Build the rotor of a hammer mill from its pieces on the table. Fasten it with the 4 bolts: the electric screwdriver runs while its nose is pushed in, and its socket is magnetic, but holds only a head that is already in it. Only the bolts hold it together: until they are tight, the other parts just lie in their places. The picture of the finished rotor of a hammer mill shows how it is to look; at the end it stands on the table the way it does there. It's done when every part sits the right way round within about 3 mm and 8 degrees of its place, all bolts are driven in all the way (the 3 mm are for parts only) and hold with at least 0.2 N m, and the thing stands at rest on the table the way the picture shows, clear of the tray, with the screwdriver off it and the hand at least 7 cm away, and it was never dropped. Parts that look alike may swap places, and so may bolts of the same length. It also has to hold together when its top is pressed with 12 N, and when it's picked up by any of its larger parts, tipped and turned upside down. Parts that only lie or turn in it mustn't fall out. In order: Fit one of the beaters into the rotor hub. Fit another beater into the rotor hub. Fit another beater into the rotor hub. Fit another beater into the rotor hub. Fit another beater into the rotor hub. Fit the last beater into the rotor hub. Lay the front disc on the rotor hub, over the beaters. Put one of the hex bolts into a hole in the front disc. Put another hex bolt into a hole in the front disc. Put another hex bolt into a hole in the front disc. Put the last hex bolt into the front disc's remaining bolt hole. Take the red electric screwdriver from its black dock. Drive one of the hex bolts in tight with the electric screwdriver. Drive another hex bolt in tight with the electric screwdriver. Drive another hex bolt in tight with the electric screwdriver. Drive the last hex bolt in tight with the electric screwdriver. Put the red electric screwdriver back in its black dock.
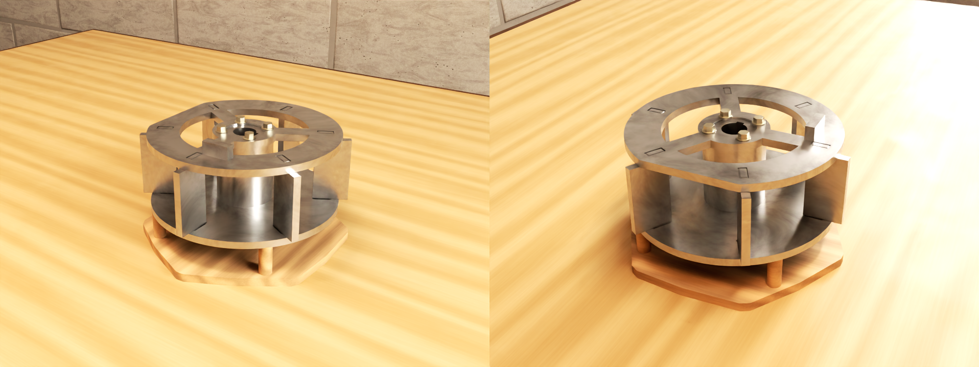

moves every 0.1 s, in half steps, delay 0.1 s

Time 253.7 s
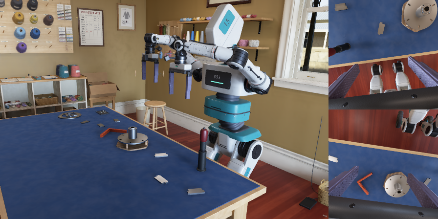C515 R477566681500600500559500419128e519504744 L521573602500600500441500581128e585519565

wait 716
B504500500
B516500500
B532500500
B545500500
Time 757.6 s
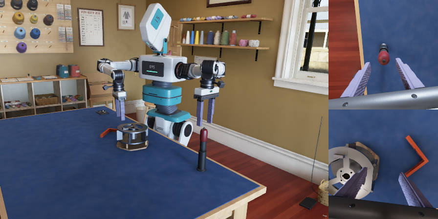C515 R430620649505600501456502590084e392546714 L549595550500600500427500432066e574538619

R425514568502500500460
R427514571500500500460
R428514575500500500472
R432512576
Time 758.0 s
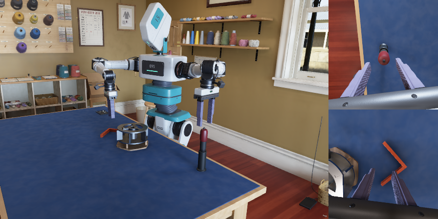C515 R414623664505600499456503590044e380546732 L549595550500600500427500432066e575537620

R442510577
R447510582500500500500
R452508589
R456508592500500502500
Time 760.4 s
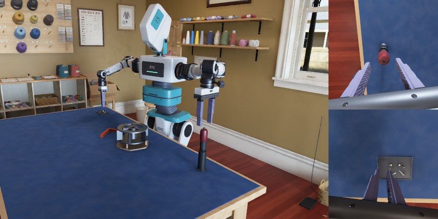C515 R377640786503600493457508590018e425549840 L550595550500600500427500432066e574538619

R499534520
R499526508
R500516502
R500508500
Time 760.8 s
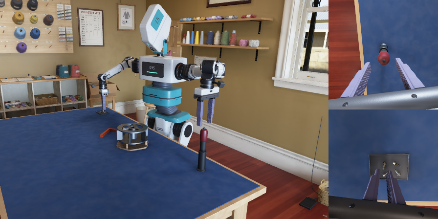C515 R376647790503600493457508590018e426550840 L549595550500600500427500432066e574539619

hold
hold
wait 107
R494502497
R485504491
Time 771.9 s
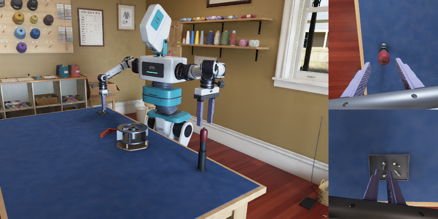C515 R376647790503600493457507590018e426550840 L549595550500600500427500432066e574539619

R476508486500502500500
R470510483500504502500
R474514487500504502500
R487518494
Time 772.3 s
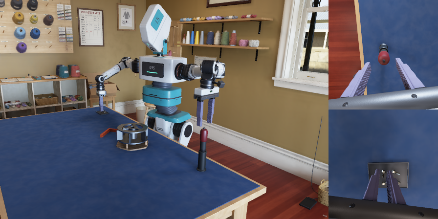C515 R370649786502600493459507591018e419551838 L549595550500600500427500432066e574539619

R496518497
R500516500
R502510500
hold
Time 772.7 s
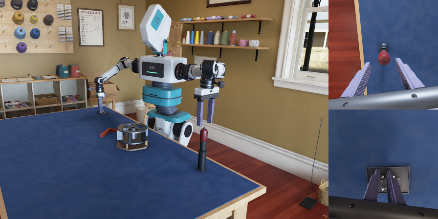C515 R370653786502600493459507591018e417551837 L549595550500600500427500432066e574539619

R500500500
hold
R500500500500500500483
hold
hold
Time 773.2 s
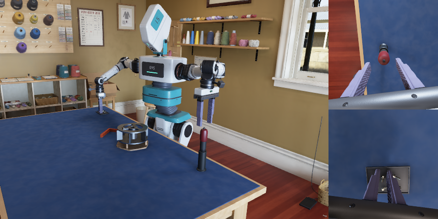C515 R370653786502600493459507591011e417551837 L549595550500600500427500432066e574539619

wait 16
R500498500
R500492500
R500482498e508504503
R500468488498496498500
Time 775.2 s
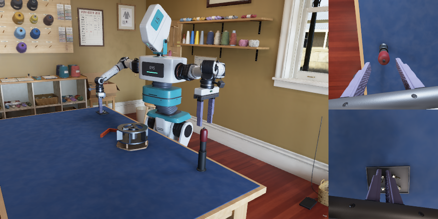C515 R370652786502600493459507591011e417551837 L549595550500600500427500432066e574539619

R502460474499492496500
R504462450497484495500
R507468426495476493500
R512476407491470490500
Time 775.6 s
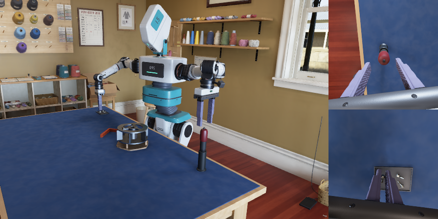C515 R371643778506599491451510587011e413551835 L550595550500600500427500432066e574539619

R516482397490468490500e436512461
R516484395490468490500
R514482395490468490500
R514482395487468492500
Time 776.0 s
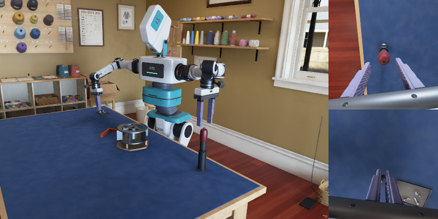C515 R374639755516598487433520571011e398553824 L549595550500600500427500432066e574539619

R516484397485468491500
R519482400485468493500
R521482400485468493500e450492435
R527480401483466493500
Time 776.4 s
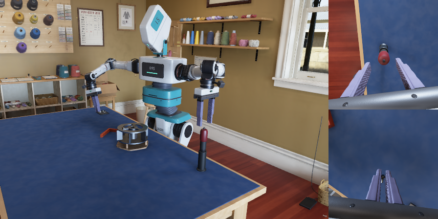C515 R378635732525595483419531550011e385552810 L549595550500600500427500432066e574539619

R535480404483466493500
R542480408481468493500e468496438
R548480409479468494500 Le500502500
R552482409479468494500e475496435
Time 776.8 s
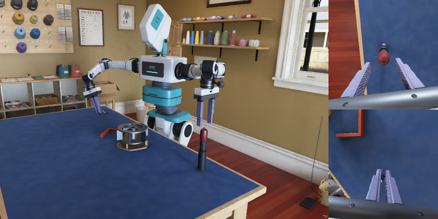C515 R386630711536591479411540523011e377552795 L549595550500600500427500432066e574538619

R552482407479468494500 Le498504500
R551482405478468496500e478498425
R553484406476470496500
R551476405474470496500
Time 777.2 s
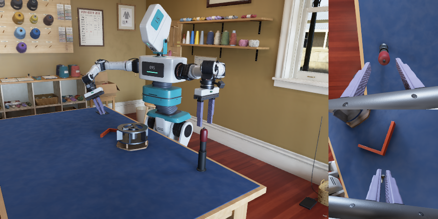C515 R398627690545586475411545493011e373552778 L549595550500600500427500432066e574538619

R550478409476470496500
R550478407474472496500
R554480410474472496500e500512427
R561480415472474497500 Le498504500
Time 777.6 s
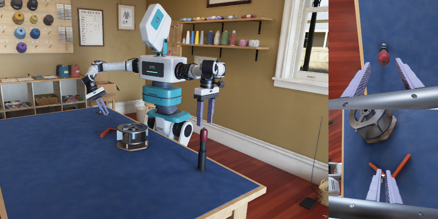C515 R410622670555579471418544465011e372555761 L549595550500600500427500432066e574539619

R567480418472474497500
R574480425472476497500
R577486432474476500500
R580484433472478499500
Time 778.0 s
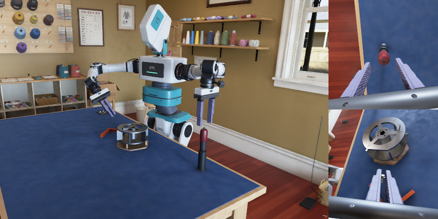C515 R426618652562571467428536441011e375559746 L549595550500600500427500432066e574539619

R583480431472478499500
R583478431472478499500
R582478433470478499500
R580482435470480499500
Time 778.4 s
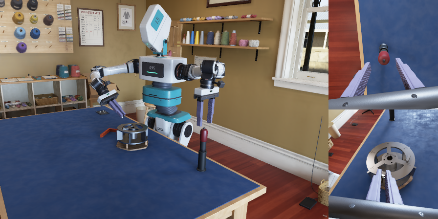C515 R442614639568565465439523424011e379563735 L549595550500600500427500432066e574539619

R574484436472482499500
R564496444474486500500
R552514456480490499500
R531528471486494500500
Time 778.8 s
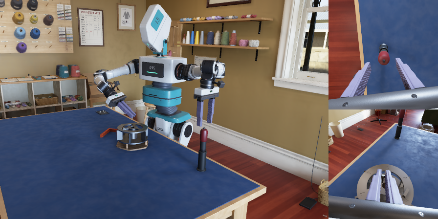C515 R460611624574556462452504412011e390571721 L550595550500600500427500432066e574539619

R515536486494496501500
R505530497
R502520500
hold
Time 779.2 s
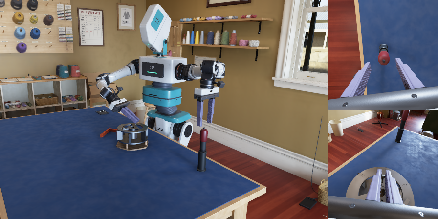C515 R463618621575554462454501411011e392575719 L549595550500600500427500432066e574539619

R500504500
hold
R500500500
hold
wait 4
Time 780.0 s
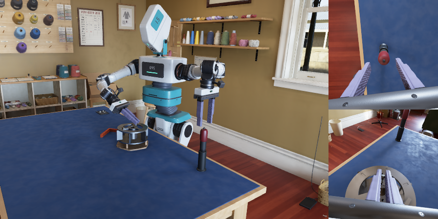C515 R463619621575554462454501411011e392575719 L549595550500600500427500432066e574539619

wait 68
R500502500
R500510500500502498500
R500516500503504496500
R498514500
R500508502
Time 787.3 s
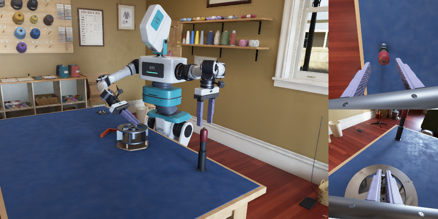C515 R463621621575553461452502412011e393577720 L549595550500600500427500432066e574539619

R502504502498500498500
R502502500497500493500
R500502502494500487500
R498498502489500480500
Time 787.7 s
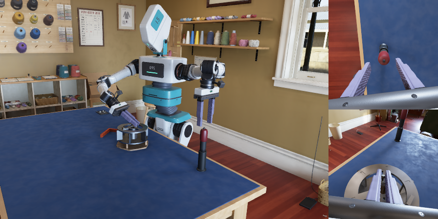C515 R463622621578548459452503412011e393580722 L549595550500600500427500432066e574539619

R498498502488500478500
R498498502488500478500
R498500502489500480500
R498500502491500482500
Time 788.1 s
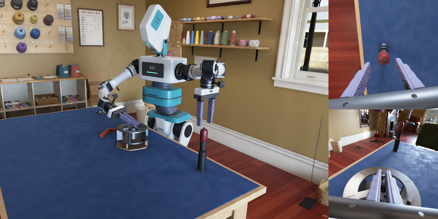C515 R463621622584533456453502412011e395588725 L549595550500600500427500432066e574539619

R498500502492500485500
R498500502494500489500
R498502500495500493500
R498502500
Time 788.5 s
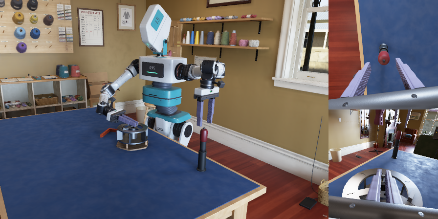C515 R462622622587521455453502412011e399595727 L549595550500600500427500432066e574539619

hold
hold
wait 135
R500502500
R500504500
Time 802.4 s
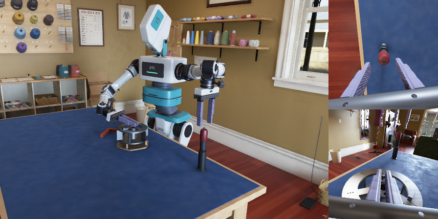C515 R462622622587521454453502412011e399595727 L549595550500600500427500432066e574539619

R500506500
R500508500500500500515
R500506500500500500506
hold
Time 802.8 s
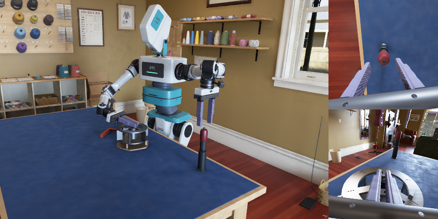C515 R462623622587521454453502412011e400596727 L549595550500600500427500432066e574539619

hold
hold
hold
hold
R498494502
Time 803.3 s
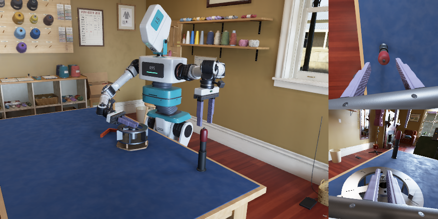C515 R462623622587521454453502412017e400596727 L549595550500600500427500432066e574539619

R495486503
R490476509502500500500
R487468518504500501500e471476517
R479474537508500503500
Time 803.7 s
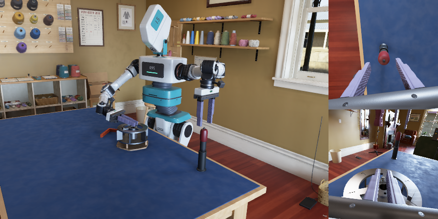C515 R460619623586521455453503412017e396593729 L549595550500600500427500432066e574539619

R470486556511502508500
R461500573516504511500
R455508586518504511500
R452514591520504512500
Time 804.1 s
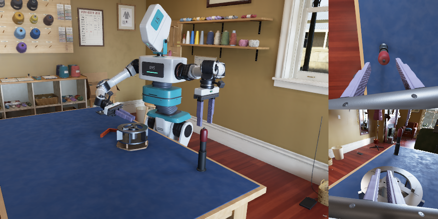C515 R453617637583532455450509414017e384586744 L549595550500600500427500432066e574538619

R452516593522504512500
R452516593520506512500
R456516594520506512500
R454512594520506514500
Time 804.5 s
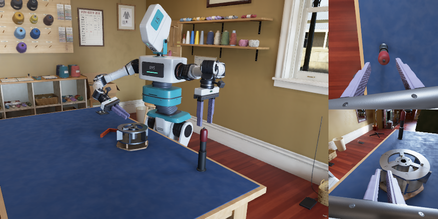C515 R443620655578544456445516418017e378579758 L549595550500600500427500432066e574538619

R448512593520506514500e485450579
R446512592520506514500
R447512594520508514500
R451512597520508514500
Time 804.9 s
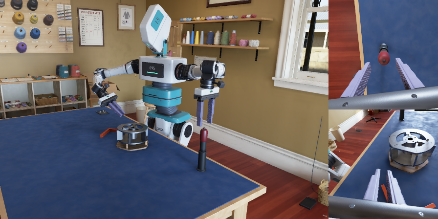C515 R431623678569560460437522425017e375567781 L549595550500600500427500432066e574539619

R451514595520508514500
R451514595520510514500
R453514597518510513500
R453514597518510513500
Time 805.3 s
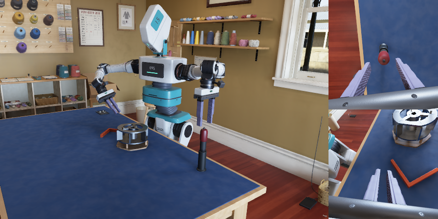C515 R420626699559572464429525434017e380559800 L549595550500600500427500432066e574539619

R451516595518510513500
R451516595518510515500
R451514595518512515500
R452512593516512515500
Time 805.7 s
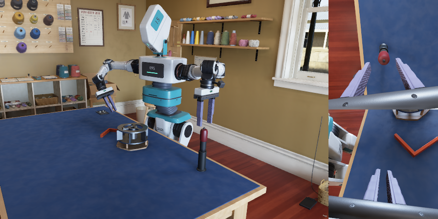C515 R409629721547582469421524444017e389551815 L549595550500600500427500432066e574539619

R454512594516512515500
R451512595516512515500
R447514596516514515500e555472546
R447514598513514516500
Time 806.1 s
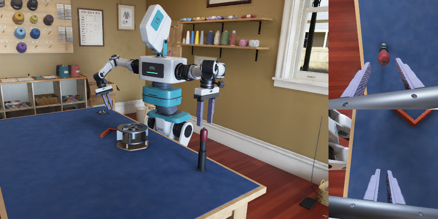C515 R398632742534590474413520455017e401544827 L549595550500600500427500432066e574539619

R449510599513514516500
R451510597513514516500
R449512595513514516500e549478525
R447514594513514516500
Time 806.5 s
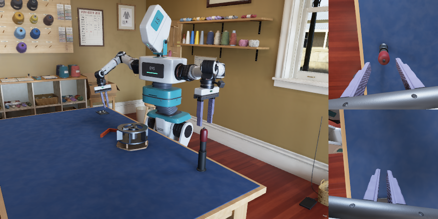C515 R386634764520596480406513467017e414537834 L549595550500600500427500432066e574539619

R445514596511514516500
R445512594511516518500e538484515
R446508590511516518500
R454514581509514516500
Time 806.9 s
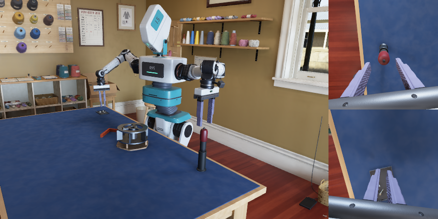C515 R376637782507599486403504477017e420535836 L549595550500600500427500432066e574539619

R461524573508510514500
R473532554506508511500
R482538533503506507500e496512501
R491532515501502504500
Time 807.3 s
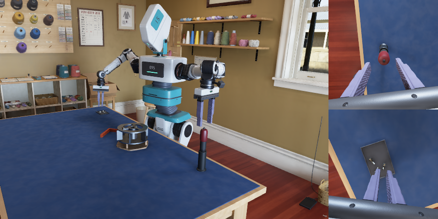C515 R367643799496600491401495486017e423534837 L550595550500600500427500432066e574538619

R497520504
R502510500
hold
hold
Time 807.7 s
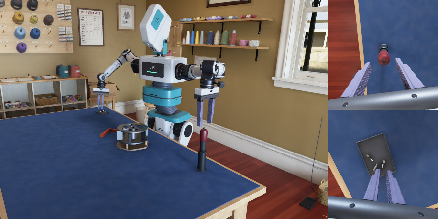C515 R366647800494599492401493487017e422535837 L549595550500600500427500432066e574538619

hold
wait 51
R501502494498500500500
R501502484496502499500
R503504472494504499500
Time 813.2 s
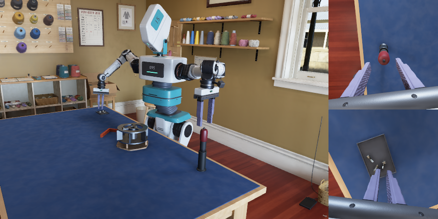C515 R366647798494599490401493487017e421535837 L549595550500600500427500432066e574538619

R504506462492504499500
R504510466492502499500
R502512474494502499500
R500514486
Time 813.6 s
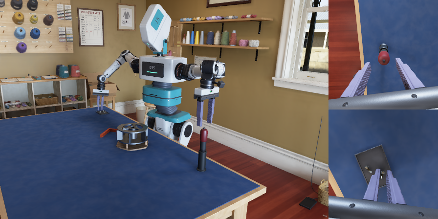C515 R367649791495599485401494490017e419537836 L549595550500600500427500432066e574538619

R501514494
R502512500
R502508500
R502506500
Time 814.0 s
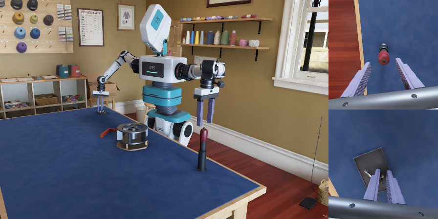C515 R367652790495599485401494490017e417537836 L549595550500600500427500432066e574538619

hold
hold
R500498500500500500483
hold
R500500500
